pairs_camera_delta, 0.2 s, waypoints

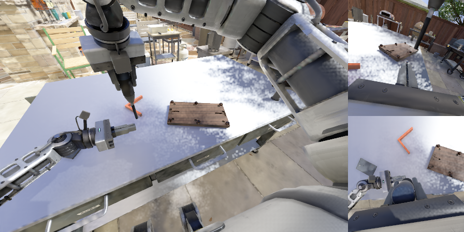R -138 -93 330, -16 46 87, 88 -34 34, 34. L -164 45 457, 88 -21 43, 47 56 -68, 2. Base. Head -18 45. Camera 461, 0 -71 -71

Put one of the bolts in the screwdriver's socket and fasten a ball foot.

R: position x=+0 y=+7 z=+10 rotation rx=+0.0 ry=+0.0 rz=+0.0 grip=-10 | L: position x=+18 y=-1 z=-1 rotation rx=+6.5 ry=+2.1 rz=-1.4 grip=+2 | base forward=+0 left=+0 turn_left=+0.0
